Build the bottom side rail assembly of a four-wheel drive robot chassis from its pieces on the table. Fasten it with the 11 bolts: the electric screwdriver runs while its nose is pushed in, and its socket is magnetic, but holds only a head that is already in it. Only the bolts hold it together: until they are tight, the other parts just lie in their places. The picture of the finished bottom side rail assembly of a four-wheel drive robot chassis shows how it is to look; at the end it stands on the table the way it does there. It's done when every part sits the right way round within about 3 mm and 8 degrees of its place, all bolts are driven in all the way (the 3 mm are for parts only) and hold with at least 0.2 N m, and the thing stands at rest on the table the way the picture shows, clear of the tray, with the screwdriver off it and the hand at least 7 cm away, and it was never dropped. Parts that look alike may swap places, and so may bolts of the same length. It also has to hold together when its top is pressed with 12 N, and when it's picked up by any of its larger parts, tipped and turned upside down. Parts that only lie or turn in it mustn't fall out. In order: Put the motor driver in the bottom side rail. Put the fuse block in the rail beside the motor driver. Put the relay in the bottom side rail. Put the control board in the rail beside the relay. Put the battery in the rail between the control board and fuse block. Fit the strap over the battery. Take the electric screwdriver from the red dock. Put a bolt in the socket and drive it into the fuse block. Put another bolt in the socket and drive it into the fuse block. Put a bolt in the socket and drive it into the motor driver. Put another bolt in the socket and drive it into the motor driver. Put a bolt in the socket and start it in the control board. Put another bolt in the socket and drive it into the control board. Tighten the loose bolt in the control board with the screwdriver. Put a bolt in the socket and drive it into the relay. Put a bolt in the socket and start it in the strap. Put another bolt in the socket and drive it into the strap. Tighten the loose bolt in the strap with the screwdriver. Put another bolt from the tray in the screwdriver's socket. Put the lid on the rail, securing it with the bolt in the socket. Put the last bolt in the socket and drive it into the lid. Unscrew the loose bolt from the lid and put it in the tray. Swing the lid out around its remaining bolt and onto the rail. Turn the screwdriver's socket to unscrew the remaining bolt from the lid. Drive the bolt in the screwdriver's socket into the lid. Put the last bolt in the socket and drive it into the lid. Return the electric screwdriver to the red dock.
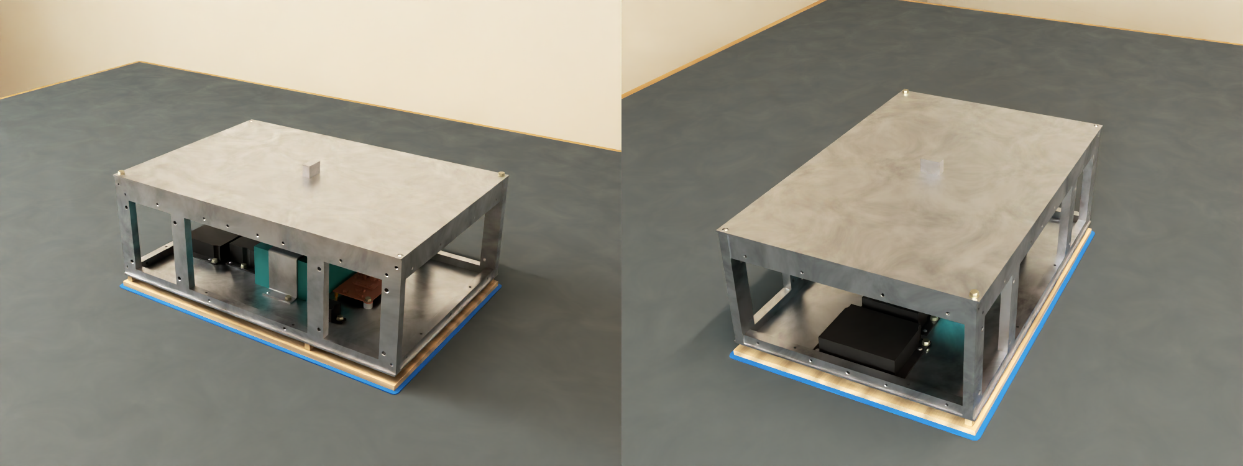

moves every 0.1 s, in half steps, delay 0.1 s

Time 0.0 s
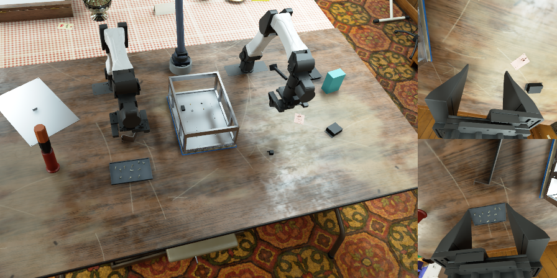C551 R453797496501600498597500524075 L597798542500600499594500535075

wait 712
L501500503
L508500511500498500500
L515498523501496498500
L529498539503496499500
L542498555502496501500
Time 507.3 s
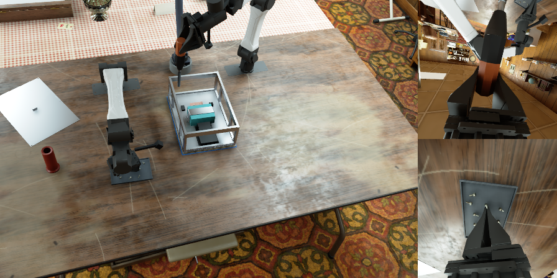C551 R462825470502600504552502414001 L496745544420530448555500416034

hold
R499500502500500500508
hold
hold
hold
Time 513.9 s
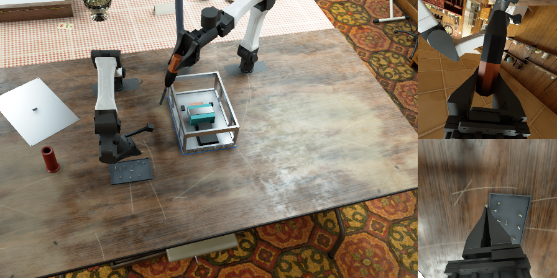C551 R464818485534593516547498412002 L492754530438501422578512438034

R511468564510508462500 L496472482481480533500
R513466567510508462500 L496470489481486529500
R516464571509506464500 L496468494484492523500
R520460575510506462500 L496464496
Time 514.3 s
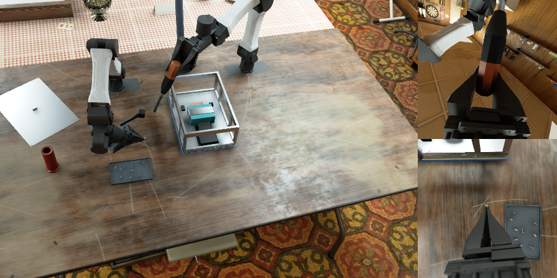C551 R465812497556580519541493409002 L490757526448491415583517447034

R523462574509506464500 L496460498
R519466568509506469500
R514472556508504475500 L500454500
R509480540507504481500
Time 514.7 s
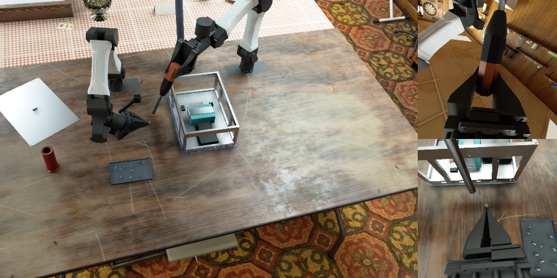C551 R469806511573565521536490407002 L490759526449490415583518448034

R505488525504502488500
R503494513
hold
hold
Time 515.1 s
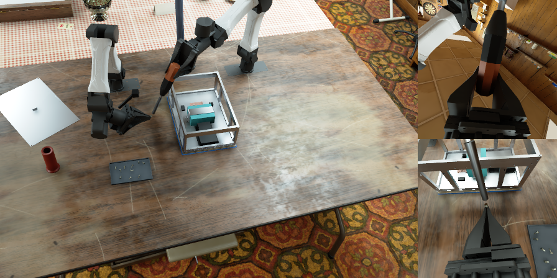C551 R470804515577560522534489407002 L490759526449490415583518448034

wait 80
R504496500
R506496501
R506496501
R507496504
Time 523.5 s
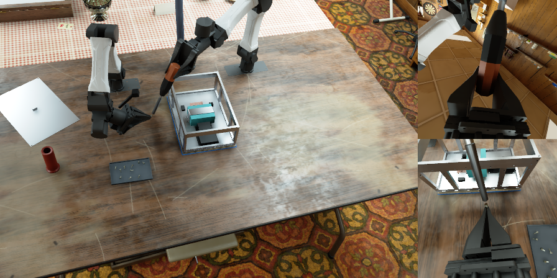C551 R470803515577560521534489407002 L490759526449490415583518448034

R505496503
R504494502
R503494499
R502492501
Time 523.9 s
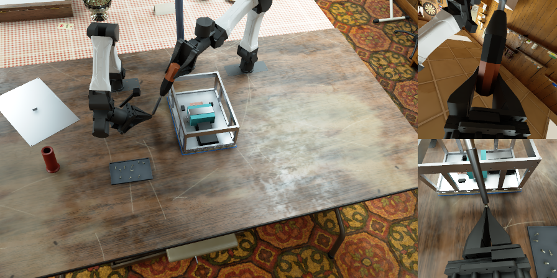C551 R471803516577560521534489407002 L490759526449490415583518448034

R502492501
R504492502
R504492502
R502492501
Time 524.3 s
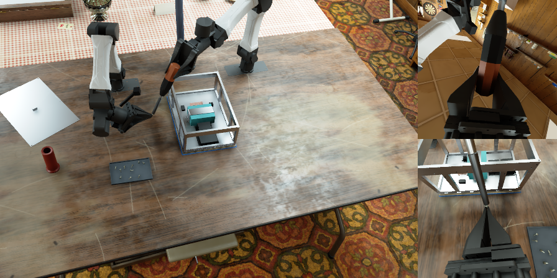C551 R471802516577560521534489407002 L490759526449490415583518448034

hold
hold
R504494502
hold
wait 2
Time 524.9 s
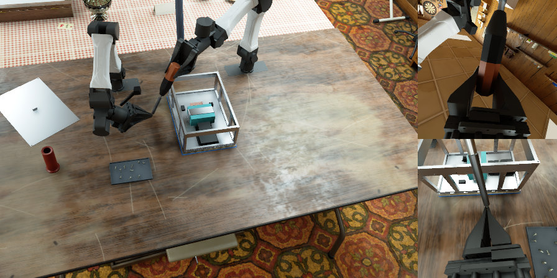C551 R471801516577560521534488407002 L490758526449489415583518448034

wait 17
R502496501
R501500498
hold
hold
R502494501
hold
R503494499
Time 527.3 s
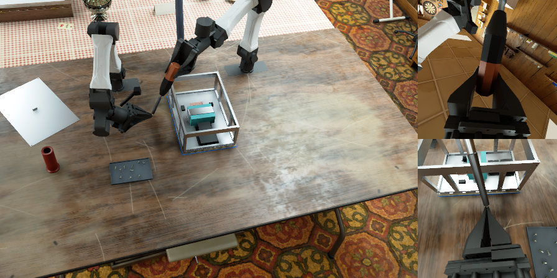C551 R471802516577560521534489407002 L490758526449490415583518448034

R503494499
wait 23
R500498500
R498500499
hold
R503496499
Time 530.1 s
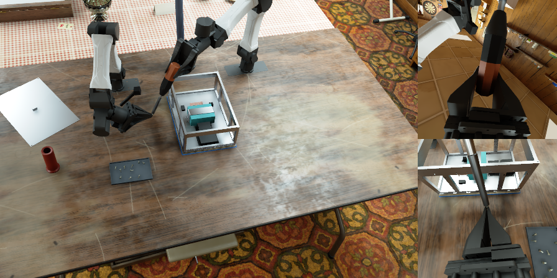C551 R471801516577560521534489407002 L490758526449489415583518448034

hold
R502496501
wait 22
R500498500
R498500499
R498500499
